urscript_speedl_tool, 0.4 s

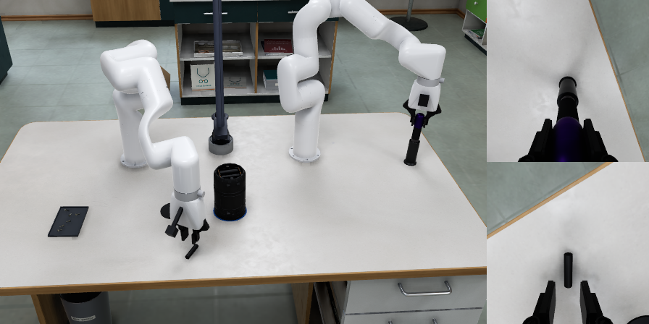R -155 1035 1163, -1 100 0, -90 0 43, 28. L 652 928 1674, 0 100 0, 93 0 -37, 35. Camera 1119, 0 56 83, 100 0 0

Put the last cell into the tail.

speedl(in_tool([0.054, 0.002, 0.072, 0.00, 0.00, 0.00]), a=5) # right
rq_move(175) # right
speedl(in_tool([0.000, 0.000, 0.000, 0.00, 0.00, 0.00]), a=5) # left
rq_move(255) # left
